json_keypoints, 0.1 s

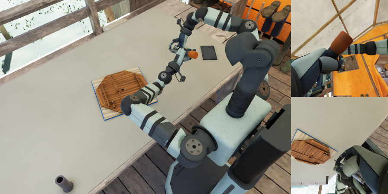R 553 -162 230, 32 91 -26, -46 -9 -88, 0, tips 15 33 90, 16 44 92, 6 37 59, -8 35 53. L 405 -190 287, -28 -95 -13, -41 24 -88, 0, tips 30 -53 86, 17 -31 58, 5 -30 57, -8 -28 51. Base. Camera -74 531 994, 48 -39 -79, -66 -75 -4
{"right": {"points": [514.1, -270.6, 261.8, 557.6, -160.6, 238.9, 548.3, -162.4, 221.3], "thumb": [14.6, 33.3, 90.4], "index": [15.8, 44.0, 91.6], "middle": [5.8, 36.9, 58.7], "ring": [-8.3, 34.6, 52.5]}, "left": {"points": [438.8, -76.0, 302.5, 401.1, -187.8, 278.5, 409.3, -192.6, 296.1], "thumb": [29.7, -53.4, 86.3], "index": [16.7, -30.8, 57.6], "middle": [4.8, -30.4, 56.9], "ring": [-7.6, -28.5, 51.2]}, "base": [0.0, 0.0, 0.000]}

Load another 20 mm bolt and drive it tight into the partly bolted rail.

{"right": {"points": [514.2, -270.6, 261.9, 557.6, -160.6, 239.1, 548.3, -162.4, 221.5], "thumb": [14.6, 34.2, 90.1], "index": [15.8, 43.1, 90.7], "middle": [5.7, 37.1, 58.1], "ring": [-8.3, 34.6, 52.6]}, "left": {"points": [438.8, -75.9, 303.3, 401.1, -187.5, 278.5, 409.5, -192.5, 296.6], "thumb": [28.4, -55.4, 85.2], "index": [17.3, -38.9, 47.4], "middle": [3.8, -39.4, 47.9], "ring": [-8.6, -38.3, 45.1]}, "base": [0.0, 0.0, 0.001]}
